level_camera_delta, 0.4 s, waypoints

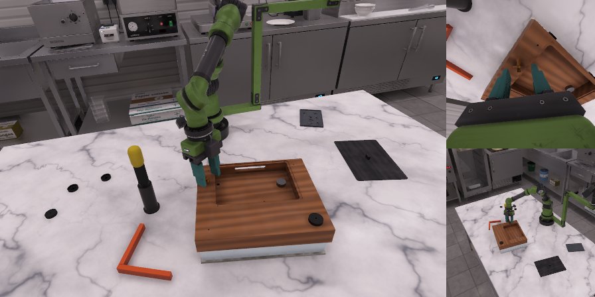R -65 463 527, 8 99 -7, 65 0 76, 44. Camera 592, -3 58 81, 100 5 0

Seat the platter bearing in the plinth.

R505504496522500526500
